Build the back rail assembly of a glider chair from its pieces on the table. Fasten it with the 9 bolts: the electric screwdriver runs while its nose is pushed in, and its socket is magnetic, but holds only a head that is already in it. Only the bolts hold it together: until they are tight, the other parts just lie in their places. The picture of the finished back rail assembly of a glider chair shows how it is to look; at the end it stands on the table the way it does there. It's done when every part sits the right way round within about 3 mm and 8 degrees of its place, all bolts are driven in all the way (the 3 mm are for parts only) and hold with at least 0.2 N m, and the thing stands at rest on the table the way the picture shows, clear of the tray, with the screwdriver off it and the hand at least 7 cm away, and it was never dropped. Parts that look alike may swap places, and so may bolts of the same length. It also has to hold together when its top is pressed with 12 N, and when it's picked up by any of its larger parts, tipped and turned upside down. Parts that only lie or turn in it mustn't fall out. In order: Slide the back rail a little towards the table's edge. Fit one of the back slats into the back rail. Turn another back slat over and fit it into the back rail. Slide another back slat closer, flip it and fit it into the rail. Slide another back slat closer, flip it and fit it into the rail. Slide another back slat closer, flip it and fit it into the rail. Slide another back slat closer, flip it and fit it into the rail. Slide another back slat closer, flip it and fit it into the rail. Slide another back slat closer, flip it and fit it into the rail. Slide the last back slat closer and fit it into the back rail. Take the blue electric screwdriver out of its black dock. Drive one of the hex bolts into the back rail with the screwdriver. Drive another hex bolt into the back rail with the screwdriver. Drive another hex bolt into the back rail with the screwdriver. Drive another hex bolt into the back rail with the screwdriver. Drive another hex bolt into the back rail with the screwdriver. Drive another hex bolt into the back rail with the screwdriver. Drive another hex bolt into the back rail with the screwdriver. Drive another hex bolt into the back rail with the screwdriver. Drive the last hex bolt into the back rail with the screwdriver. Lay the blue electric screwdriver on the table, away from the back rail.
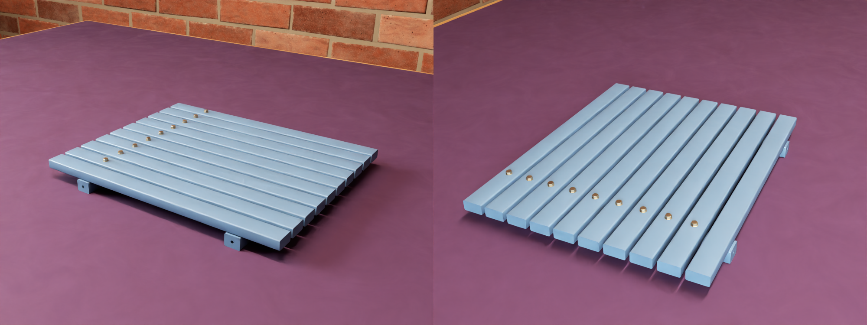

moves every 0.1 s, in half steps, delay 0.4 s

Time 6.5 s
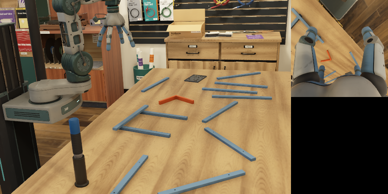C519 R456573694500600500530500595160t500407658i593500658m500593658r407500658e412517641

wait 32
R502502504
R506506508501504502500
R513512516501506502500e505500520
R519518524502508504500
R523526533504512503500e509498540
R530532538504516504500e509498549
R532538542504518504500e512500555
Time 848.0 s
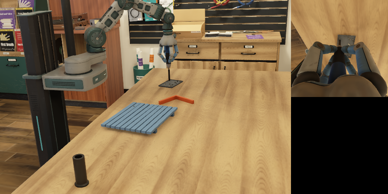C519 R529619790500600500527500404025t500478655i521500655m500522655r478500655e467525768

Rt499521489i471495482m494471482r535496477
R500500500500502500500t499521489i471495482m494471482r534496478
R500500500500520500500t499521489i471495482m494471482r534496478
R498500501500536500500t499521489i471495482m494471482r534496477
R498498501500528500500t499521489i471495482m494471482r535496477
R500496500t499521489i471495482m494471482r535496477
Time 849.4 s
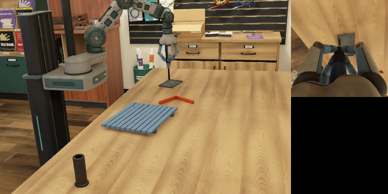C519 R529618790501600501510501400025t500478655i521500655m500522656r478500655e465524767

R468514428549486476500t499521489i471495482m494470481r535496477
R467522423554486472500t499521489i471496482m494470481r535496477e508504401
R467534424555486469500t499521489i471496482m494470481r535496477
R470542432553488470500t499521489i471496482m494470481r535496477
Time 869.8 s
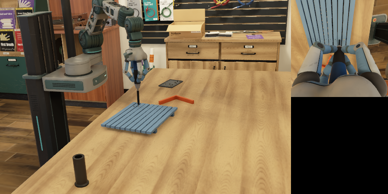C519 R482611664499600500466500594024t500478655i521500655m500522655r478500655e442525720

Rt499519490i472498483m493469480r535498476
Rt499519490i472498483m493469480r535498476
Rt499519490i472498483m493469480r535499476
R500502500t499519490i472498483m493469480r535499476
R500506500t499519490i472498483m493469480r535499476
R500506500t499519490i472498483m493469480r535499476
R500504500t499519490i472498483m493469480r535499476
R500504500t499519490i472498483m493469480r535499476
R500504500t499519490i472498483m493469480r535499477
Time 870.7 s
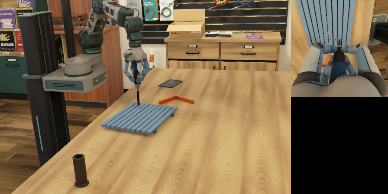C519 R482612664500600499466500594024t500478655i521500655m500522655r478500655e442525720

Rt499519490i472498483m493469480r535499477
R500506500t499519490i472499483m493469480r535499477
Rt499519490i472499483m493469480r535499477
R498506501t499519490i472499483m493469480r535499477
Rt499519490i472499483m493469480r535499477
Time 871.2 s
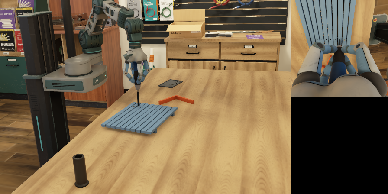C519 R482613664500600499466501594024t500478655i521500655m500522655r478500655e442525720

R500506500t499519490i472499483m493469480r534499477
R500506500t499519490i472499483m493469480r534499477
Rt499519490i472499483m493469480r535499477
R500506500t499519490i472499483m493469480r535499476
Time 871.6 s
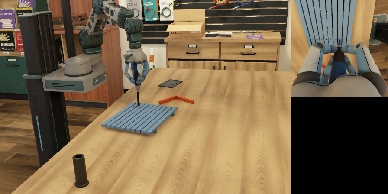C519 R482613664500600499466501594024t500478655i521500655m500522655r478500655e442525720

R500506500t499519490i472499483m493469480r535499476
R500508500t499519490i472499483m493469480r535499477
Rt499519490i472499483m493469480r534499477
Rt499519490i472499483m493469480r534499477
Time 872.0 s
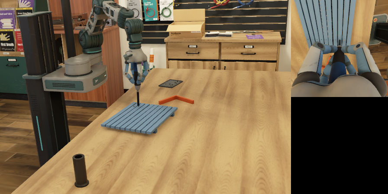C519 R482613664500600499466500594024t500478655i521500655m500521655r478500655e442525720

Rt499519490i472499483m493469480r535499477
Rt499519490i472499483m493469480r535499476
Rt499519490i472499483m493469480r535499476
R500506500t499519490i472499483m493469480r535499477
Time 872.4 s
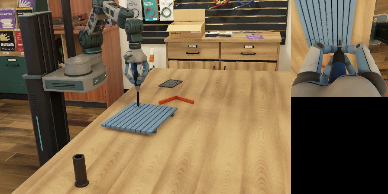C519 R482614664500600499466500594024t500478655i521500655m500521655r478500655e442525719

R500508500t499519490i472499483m493469480r534499477
Rt499519490i472499483m493469480r534499477
Rt499519490i472499483m493469480r535499477
Rt499519490i472499483m493469480r535499476
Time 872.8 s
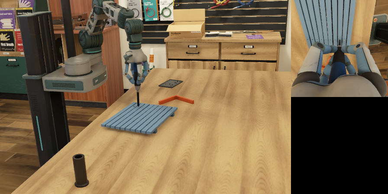C519 R482614664500600499466500594024t500478655i521500655m500521655r478500655e442525719

Rt499519490i472499483m493469480r535499476
Rt499519490i472499483m493469480r535499477
Rt499519490i472499483m493469480r534499477
R500508500t499519490i472499483m493469480r535499477
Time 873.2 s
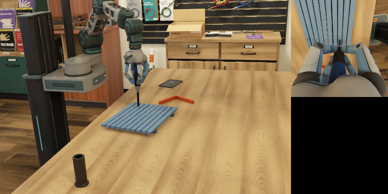C519 R482614664500600499466501594024t500478655i521500655m500521655r478500655e442526719

Rt499519490i472499483m493469480r535499476
Rt499519490i472499483m493469480r535499476
Rt499519490i472499483m493469480r535499477
Rt499519490i472499483m493469480r535499477
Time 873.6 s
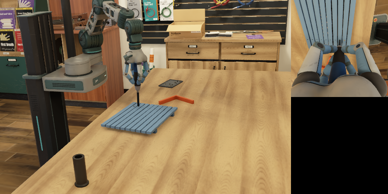C519 R482614664500600499466501594024t500478655i521500655m500521655r478500655e442526719

Rt499519491i472499483m493469480r535499477
Rt499519491i472499483m493469480r535499477e553408483
Rt499519490i472499483m493469480r535499476
Rt499519490i472499483m493469480r536499475
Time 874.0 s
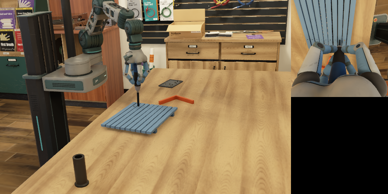C519 R482614664500600499466501594024t500478655i521500655m500521655r478500655e442526719

Rt499519490i472499483m493469480r536499475
Rt499519490i472499483m493469480r535499476
Rt499519490i472499483m493469480r533499478
Rt499519490i472499483m493469480r533499478
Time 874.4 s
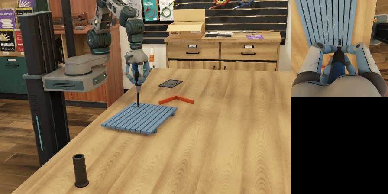C519 R483615664499600499466501594024t500478655i520500655m500521655r478500655e448517719

R500506500t499519490i472499483m493469480r534499477
Rt499519490i472499483m493469480r535499476
Rt499519490i472499483m493469480r535499476
R500506500t499519490i472499483m493469480r534499477
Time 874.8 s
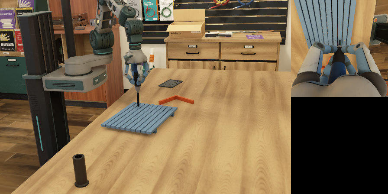C519 R482615663500600499466501594024t500478655i521500655m500521655r478500655e449514717

Rt499519490i472499483m493469480r534499477
R501506502t499519490i472499483m493469480r534499477
Rt499519490i472499483m493469480r534499477
R500506500t499519490i472499483m493469480r534499477
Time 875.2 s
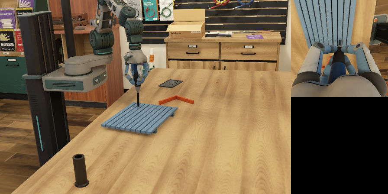C519 R482615664500600499466501594024t500478655i521500655m500521655r478500655e449514717

R500508500t499519490i472499483m493469480r535499477
Rt499519490i472499483m493469480r534499477
R501506502t499519490i472499483m493469480r534499477
Rt499519490i472499483m493469480r534499477
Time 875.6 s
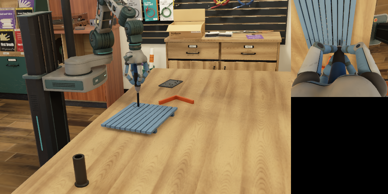C519 R482615664500600499466501594024t500478655i521500655m500521655r478500655e449514717

Rt499519490i472499483m493469480r534499477
Rt499519490i472499483m493469480r535499477
Rt499519490i472499483m493469480r535499477
R500506500t499519490i472499483m493469480r534499477
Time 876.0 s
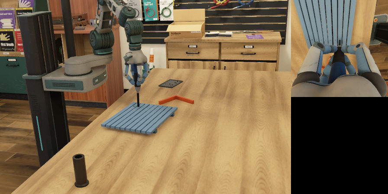C519 R482615664500600499466501594024t500478655i521500655m500521655r478500655e449514717

Rt499519490i472499483m493469480r534499477
Rt499519490i472499483m493469480r534499477
Rt499519490i472499483m493469480r535499477
R501506502t499519490i472499483m493469480r535499477
